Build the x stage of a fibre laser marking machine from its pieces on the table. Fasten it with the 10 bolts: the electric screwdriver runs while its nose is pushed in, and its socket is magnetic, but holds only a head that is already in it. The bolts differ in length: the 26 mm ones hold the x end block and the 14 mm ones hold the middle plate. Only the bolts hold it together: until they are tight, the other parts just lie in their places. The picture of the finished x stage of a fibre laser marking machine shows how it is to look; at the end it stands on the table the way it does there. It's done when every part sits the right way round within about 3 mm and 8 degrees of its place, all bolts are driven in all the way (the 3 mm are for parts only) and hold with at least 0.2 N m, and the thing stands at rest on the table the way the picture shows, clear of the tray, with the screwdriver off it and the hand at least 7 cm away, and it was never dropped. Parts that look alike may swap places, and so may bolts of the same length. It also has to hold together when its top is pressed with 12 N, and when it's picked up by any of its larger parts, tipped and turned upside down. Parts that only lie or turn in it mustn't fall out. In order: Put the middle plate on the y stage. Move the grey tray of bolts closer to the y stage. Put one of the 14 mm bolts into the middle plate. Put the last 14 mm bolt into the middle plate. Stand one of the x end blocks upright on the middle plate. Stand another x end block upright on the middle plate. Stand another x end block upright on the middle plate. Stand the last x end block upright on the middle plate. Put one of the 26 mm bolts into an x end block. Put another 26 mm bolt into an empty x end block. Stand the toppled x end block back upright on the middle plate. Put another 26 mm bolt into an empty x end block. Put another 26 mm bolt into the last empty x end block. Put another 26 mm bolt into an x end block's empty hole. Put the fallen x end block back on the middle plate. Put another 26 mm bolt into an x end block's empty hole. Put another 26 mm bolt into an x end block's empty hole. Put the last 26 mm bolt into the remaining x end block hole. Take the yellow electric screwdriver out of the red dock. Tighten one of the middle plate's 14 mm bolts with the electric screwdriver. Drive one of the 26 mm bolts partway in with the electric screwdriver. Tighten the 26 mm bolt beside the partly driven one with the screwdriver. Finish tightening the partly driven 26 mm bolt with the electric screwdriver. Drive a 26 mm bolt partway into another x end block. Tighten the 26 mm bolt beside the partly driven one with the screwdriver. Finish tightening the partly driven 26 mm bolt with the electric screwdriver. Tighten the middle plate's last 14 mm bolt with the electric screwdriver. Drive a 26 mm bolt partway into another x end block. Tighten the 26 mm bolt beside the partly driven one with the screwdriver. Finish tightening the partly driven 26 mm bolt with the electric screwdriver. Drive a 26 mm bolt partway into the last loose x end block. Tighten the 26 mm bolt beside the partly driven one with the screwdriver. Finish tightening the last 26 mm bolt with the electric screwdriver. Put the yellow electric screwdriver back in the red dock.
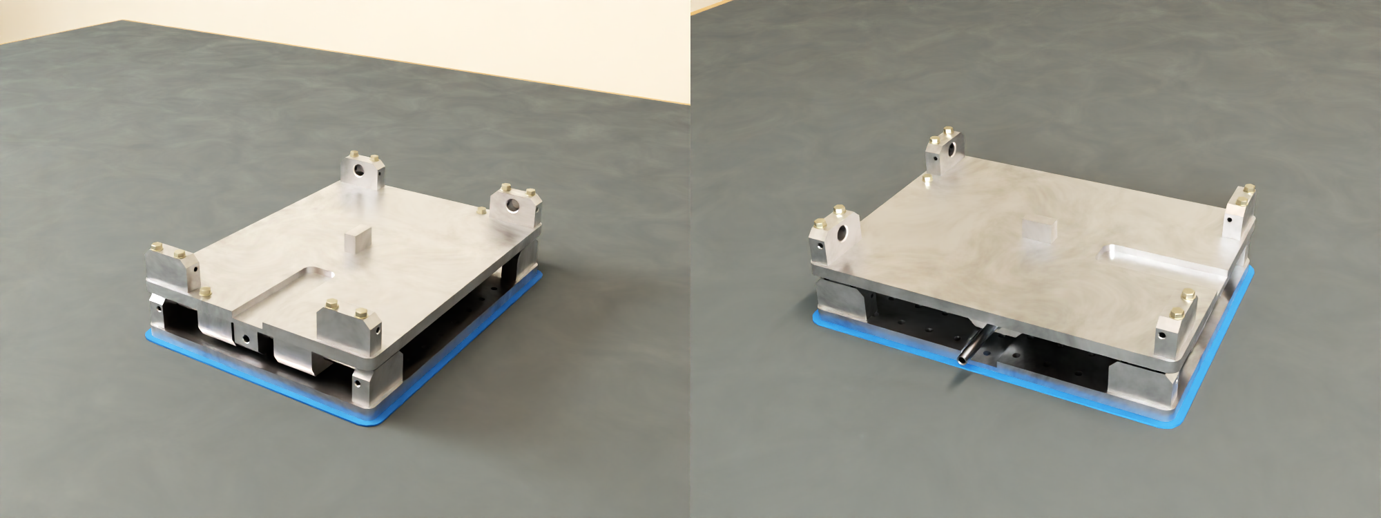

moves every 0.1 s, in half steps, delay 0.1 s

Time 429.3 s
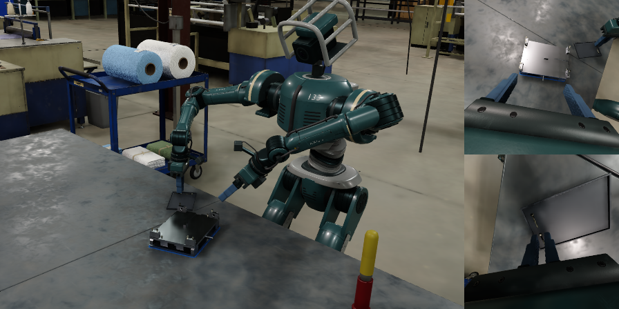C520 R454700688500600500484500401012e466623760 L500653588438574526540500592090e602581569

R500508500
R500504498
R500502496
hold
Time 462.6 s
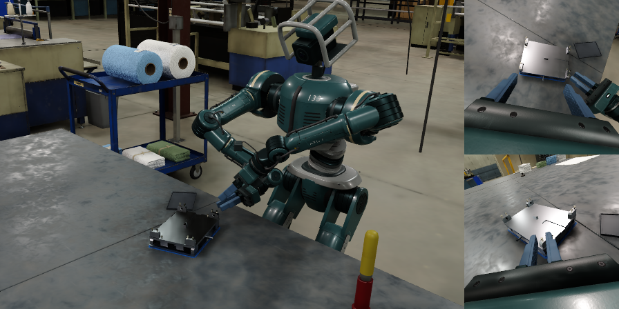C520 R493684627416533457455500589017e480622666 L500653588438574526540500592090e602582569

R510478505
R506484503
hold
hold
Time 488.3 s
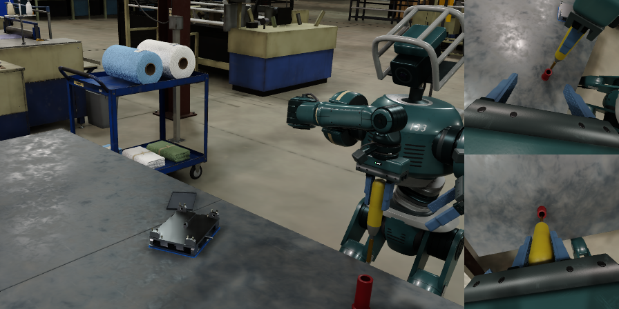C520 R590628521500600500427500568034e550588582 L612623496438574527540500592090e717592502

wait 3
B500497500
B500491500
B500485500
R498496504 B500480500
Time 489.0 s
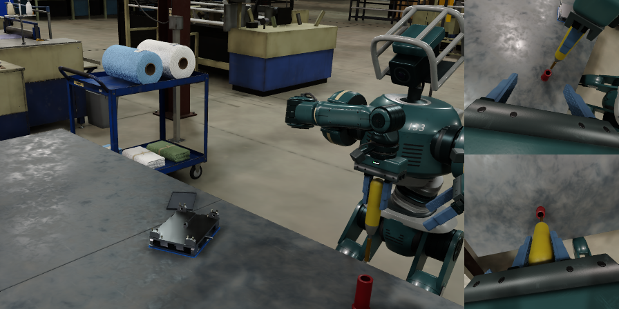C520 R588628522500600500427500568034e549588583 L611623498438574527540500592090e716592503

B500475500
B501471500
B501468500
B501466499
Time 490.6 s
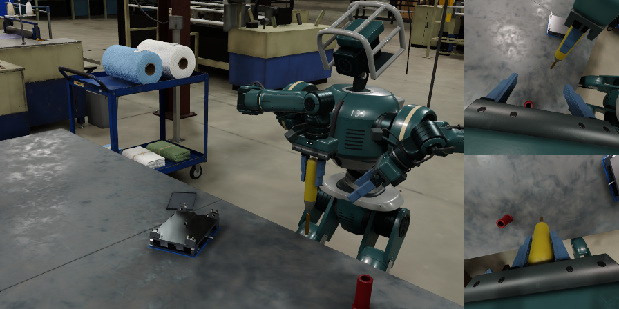C520 R555628553500600500427500569034e516588614 L578623529439574527540500592090e683592534

hold
hold
hold
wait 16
R495494506
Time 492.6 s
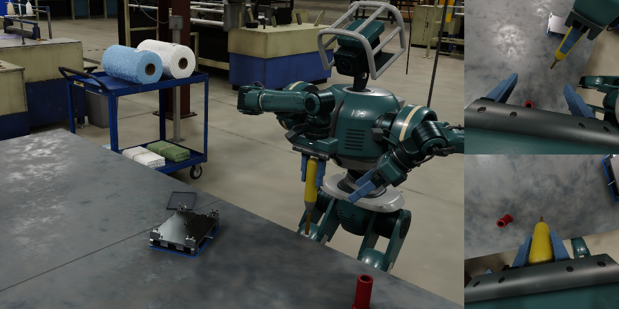C520 R555628553500600500427500569034e516588614 L578623529438574527540500592090e683592534

R491490511
R480486522
R466486535
R455488548e451484545
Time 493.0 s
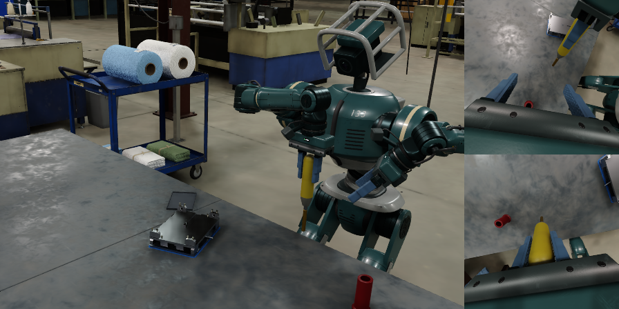C520 R552626556500600500427500569034e513587616 L578623528438574527540500592090e683592534

R448492555e448478557
R446496559
R446500559
R446504561
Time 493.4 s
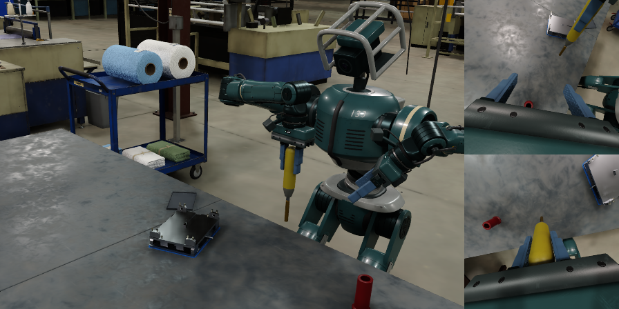C520 R541625568500600500427500569034e502584628 L578623529438574527540500592090e683592534

R443508563
R442508560
R442508558
R446508559
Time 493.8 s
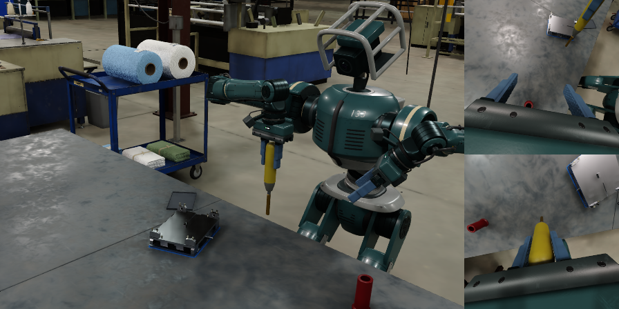C520 R528627582500600500427500569034e492587642 L578623529438574527540500592090e683592534

R446508559
R446510559
R444512561
R444514561
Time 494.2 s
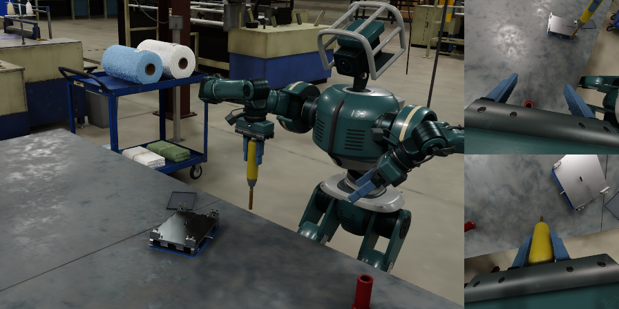C520 R516630595500600500427500569034e485591658 L578623529438574527540500592090e683592534

R442514558
R444516557
R444518559e496514576
R444520559
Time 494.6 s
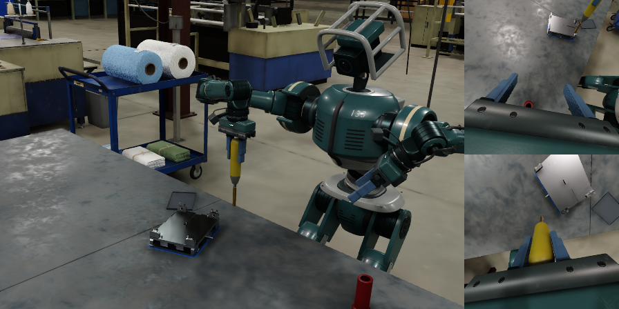C520 R504634607500600500427500569034e481595674 L578623529438574527540500592090e683592534

R446520557
R448522555
R448526553
R455530548
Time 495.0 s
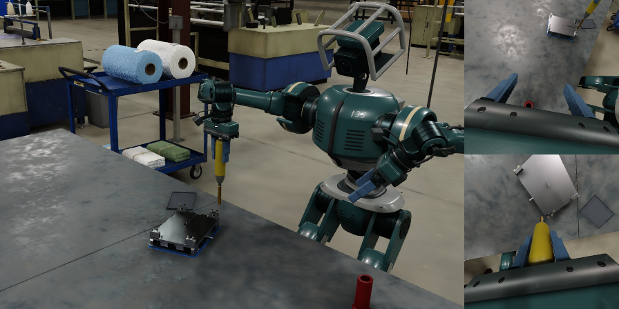C520 R492639620500600500427500569034e482599690 L578623529438574527540500592090e683592534

R464534541
R473532529
R482526518
R491516509
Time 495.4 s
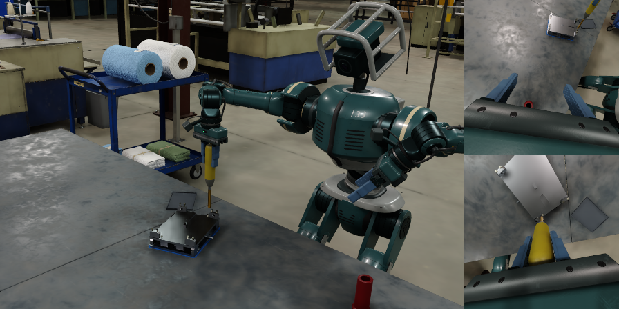C520 R484647628500600500427500569034e484603700 L578623529438574527540500592090e683592534

R498508504
R500502500
hold
hold
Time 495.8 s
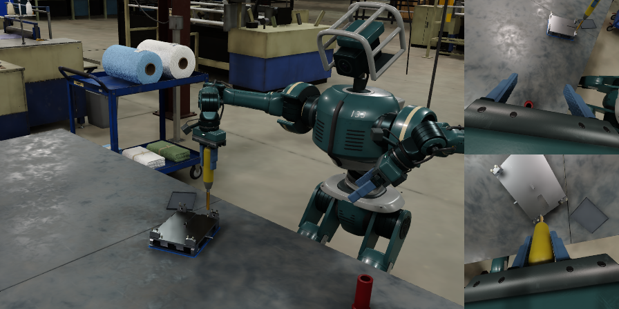C520 R484649629500600500427500569034e485604702 L578623529439574527540500592090e683592534

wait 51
L498498502
L490492503500502500500
L477486508502506502500
L460484516502510504500
L444486520504512504500
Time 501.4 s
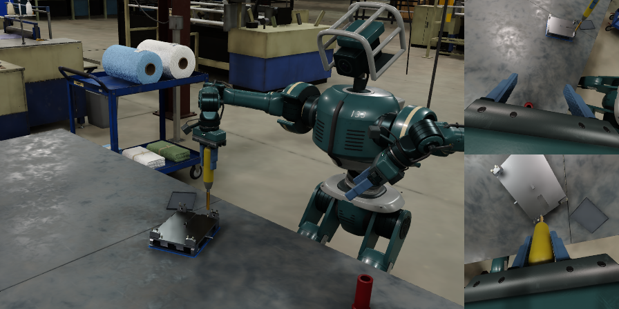C520 R484649628500600500427500569034e485604702 L575621529439574528542500591090e681590533

L429494525504514504500
L421504526504514504500
L419514528504514504500
L419518528503514506500
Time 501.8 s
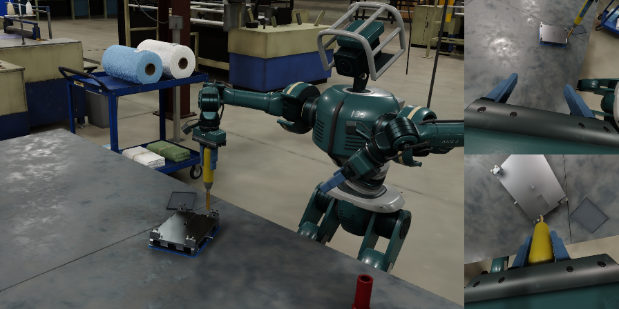C520 R484649628500600500427500569034e485604702 L561620535440571536551499586090e667581529

L419522526503514508500
L421524526505514509500
L421526528505514507500
L425524527503514506500
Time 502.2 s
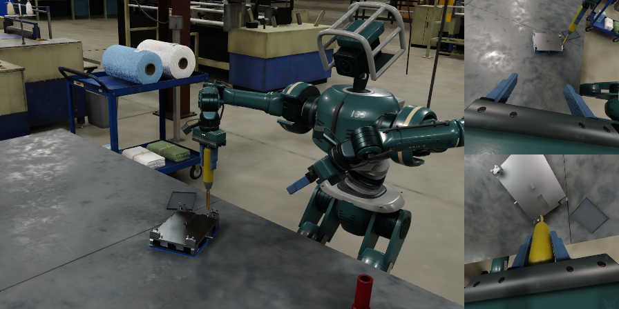C520 R484649628500600500427500569034e485604702 L543625541441567545560499580090e649580525

L431522525503512506500
L444520520503510506500
L463514512502506504500
L479508506
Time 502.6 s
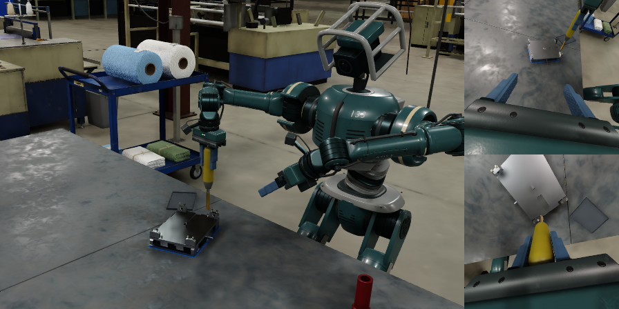C520 R484649628500600500427500569034e485604702 L528630546443563553568499574090e633584523

L492502503500500502500
hold
hold
hold
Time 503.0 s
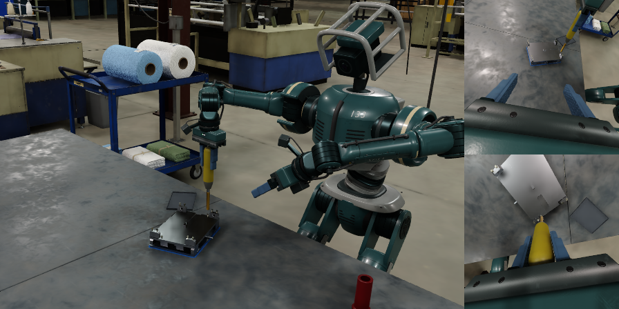C520 R484649628500600500427500569034e485604702 L525631547443563553568500573090e630585523

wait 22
R500502500
R500508498
R500512496
R500514496
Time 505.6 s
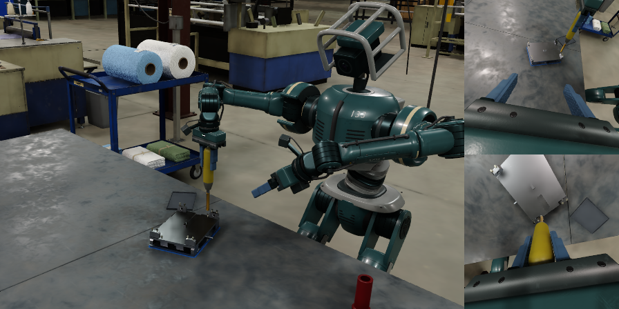C520 R484650628500600500427500569034e485605702 L525631547443563553568500573090e630585523

R498510498
R500506500
R500502500
hold
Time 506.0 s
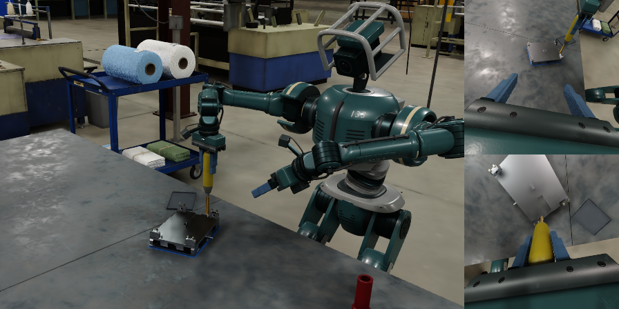C520 R484653628500600500427500569034e484606701 L525631547443563553568500573090e630585523

R500498500
hold
hold
R500500500
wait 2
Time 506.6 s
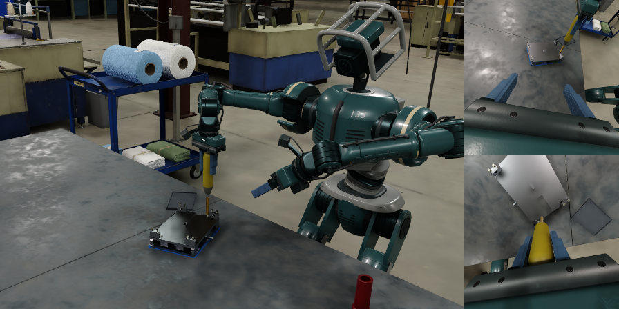C520 R484653628500600500427500569034e484606701 L525631547443563553568500573090e630585523

hold
hold
hold
hold
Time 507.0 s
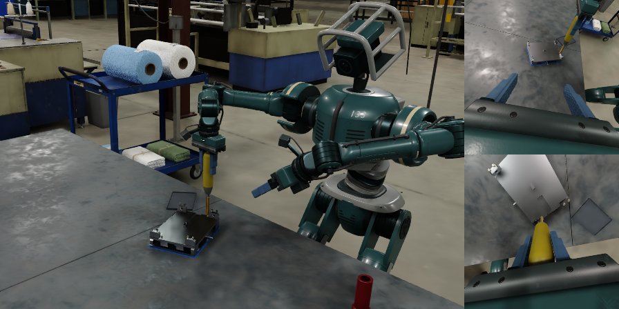C520 R483653628500600500427500569034e484606701 L525631547443563553568500573090e630585523

hold
hold
hold
hold
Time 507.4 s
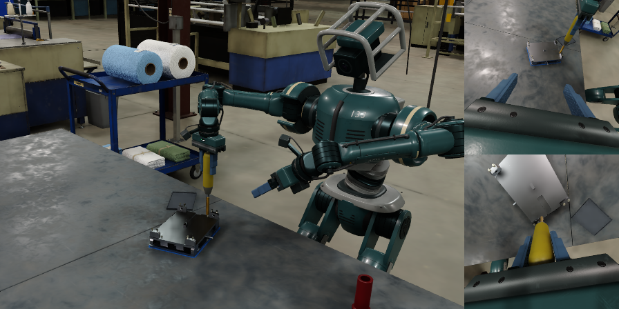C520 R483653628500600500427500569034e484606701 L525631547443563553568500573090e630585523

hold
hold
hold
hold
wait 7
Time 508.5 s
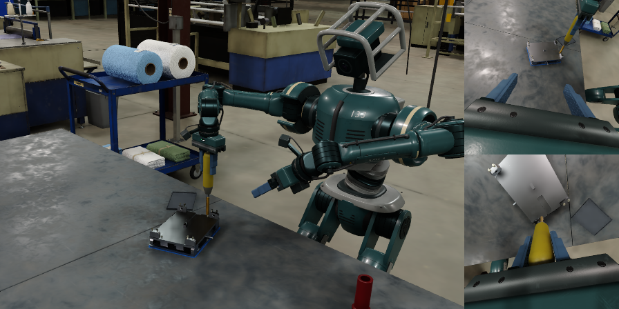C520 R483653628500600500427500569034e484606701 L525631547443563553568500573090e630585523

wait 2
R500500500
R502504500
R502508500
hold
R502508500500500500500
R502508500
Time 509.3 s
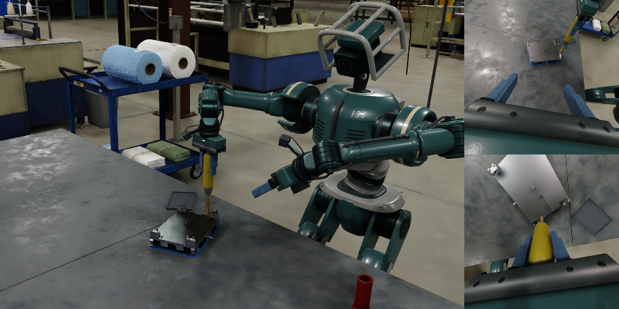C520 R484654628500600500427500569034e484606701 L525631547443563553568500573090e630585523

R500508500
R500508500
R500508500
R500508500
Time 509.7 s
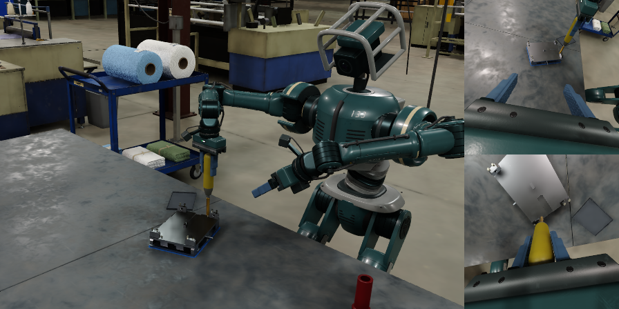C520 R484654628500600500427500569034e484606701 L525631547443563553568500573090e630585523

R500510500
hold
hold
R500508502
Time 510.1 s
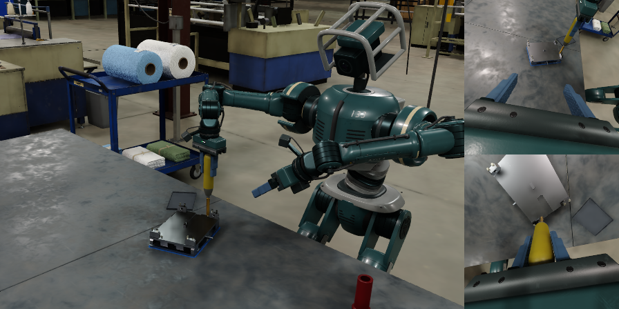C520 R484655628500600500427499569034e484606701 L525631547443563553568500573090e630585523

R500510502
hold
hold
hold
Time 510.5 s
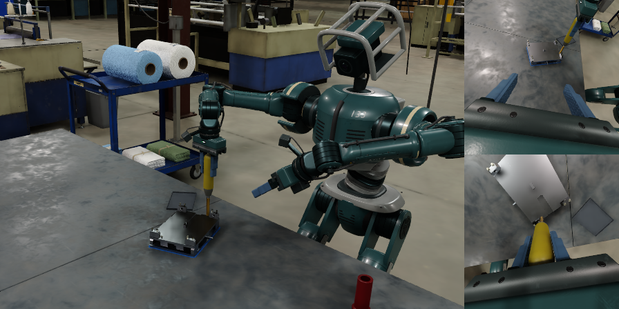C520 R484655628500600500427500569034e484606702 L525631547443563553568500573090e630585523

hold
hold
hold
R500510500
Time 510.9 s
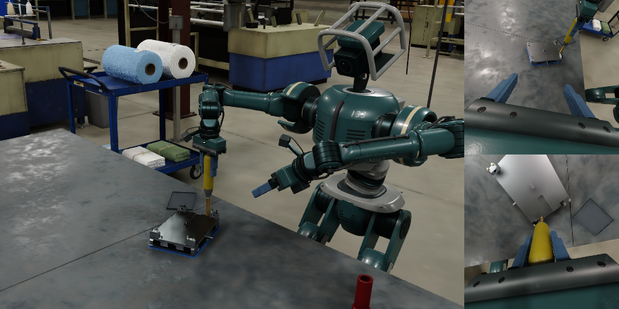C520 R484655628500600500427500569034e484606702 L525631547443563553568500573090e630585523

hold
R500510500
hold
R500510500
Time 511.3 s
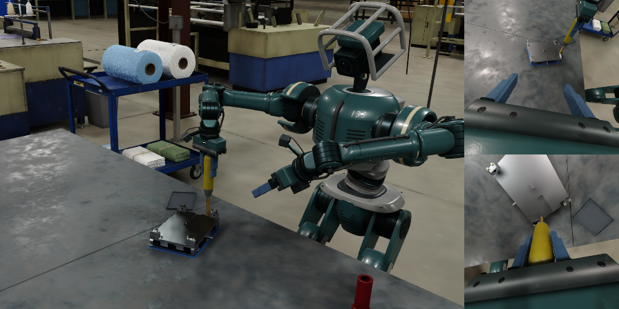C520 R484655628500600500427499569034e484606701 L525631547443563553568500573090e630585523

hold
R500510500
hold
R500512502
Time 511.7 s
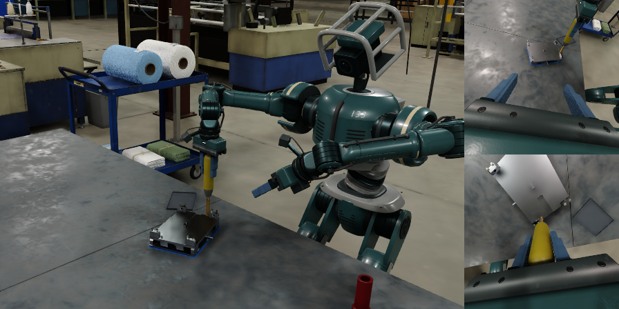C520 R484655628500600500427499569034e484606701 L525631547443563553568500573090e630585523

hold
hold
R498510500
hold
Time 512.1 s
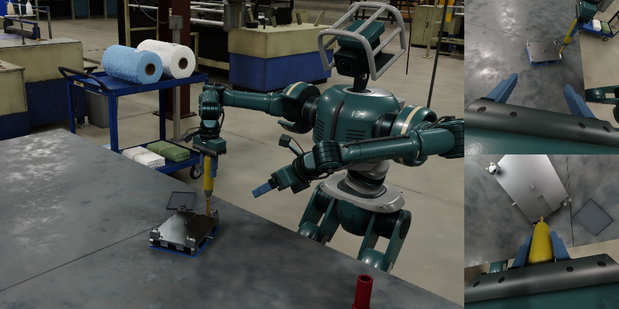C520 R484655628500600500427500569034e484606702 L525631547443563553568500573090e630585523

R500510500
hold
R500512500
hold
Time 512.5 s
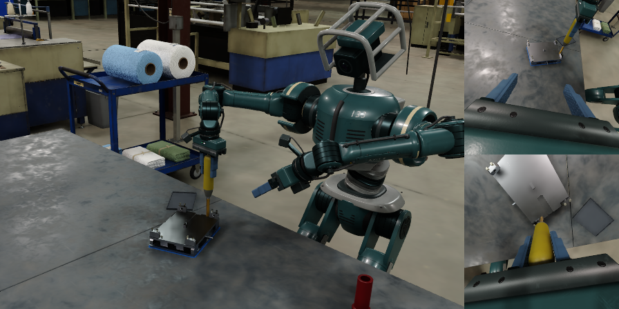C520 R484655628500600500427499569034e484606701 L525631547443563553568500573090e630585523

hold
R500510502
hold
hold
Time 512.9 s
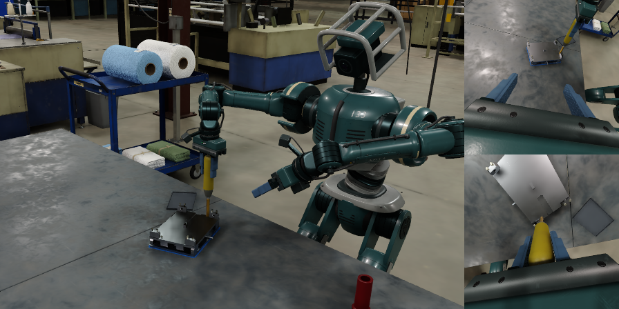C520 R484656628500600500427500569034e484607701 L525631547443563553568500573090e630585523

R500510500
hold
R500512500
hold
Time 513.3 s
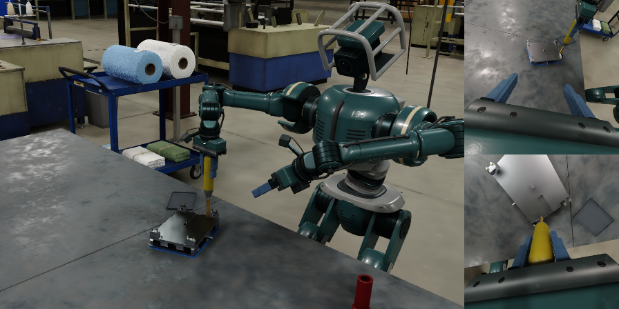C520 R484656628500600500427499569034e484607701 L525631547443563553568500573090e630585523

hold
hold
hold
hold
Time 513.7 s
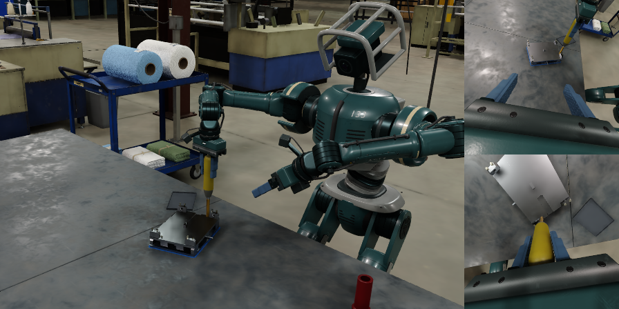C520 R484656628500600500427499569034e484607701 L525631547443563553568500573090e630585523

hold
hold
hold
hold
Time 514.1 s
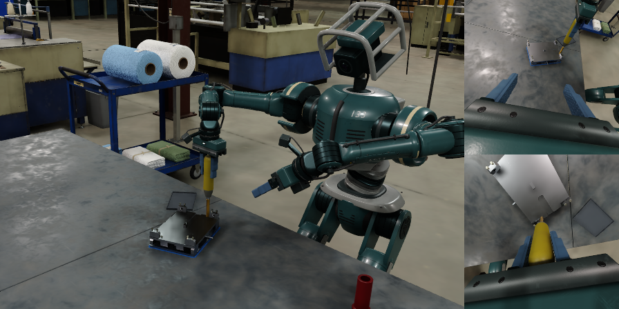C520 R484656628500600500427499568034e484607701 L525631547443563553568500573090e630585523

hold
hold
hold
hold
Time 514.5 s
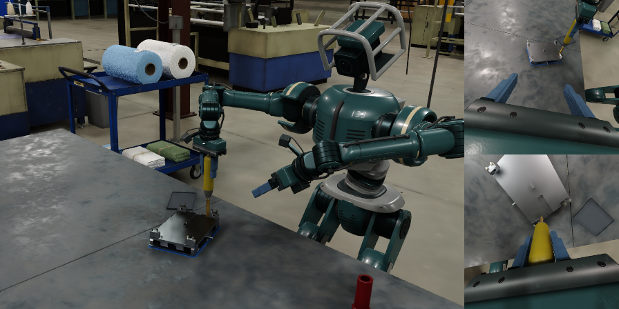C520 R484656628500600500427499569034e484607701 L525631547443563553568500573090e630585523

hold
hold
hold
hold
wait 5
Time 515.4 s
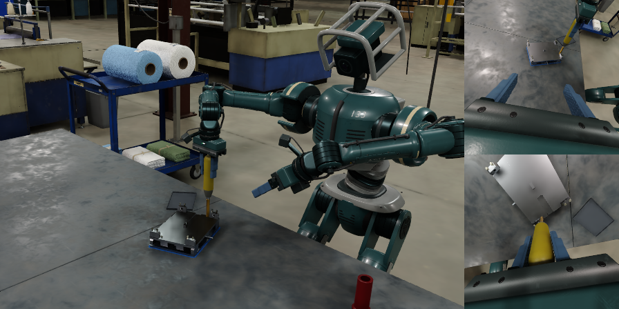C520 R484656628500600500427499569034e484607701 L525631547443563553568500573090e630585523

hold
hold
hold
hold
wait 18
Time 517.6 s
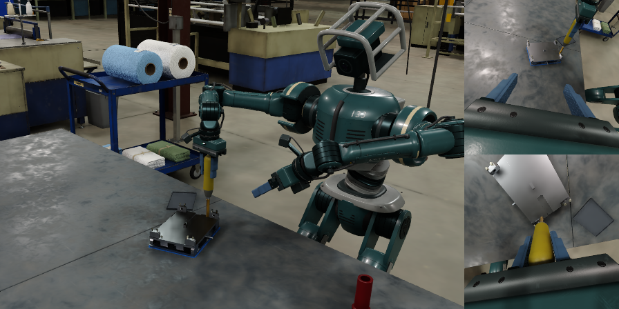C520 R484656628500600500427499569034e484607701 L525631547443563553568500573090e630585523

R498506500
R500498500
R500488500
R502482500
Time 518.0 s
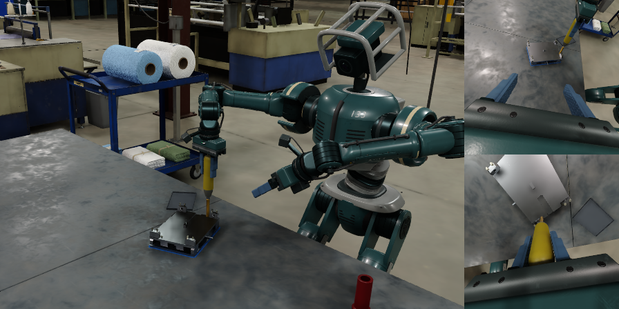C520 R484655628500600500427500569034e484606701 L525631547443563553568500573090e630585523

R502474500
R500470500
R498470500
R502470500
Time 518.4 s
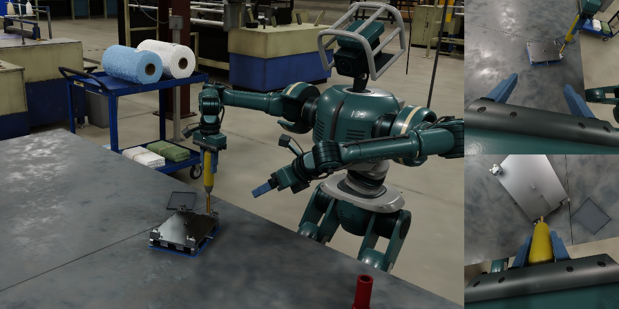C520 R484651628500600500427500569034e484605701 L525631547443563553568500573090e630585523

R510468497
R514472497
R516482498
R516492498
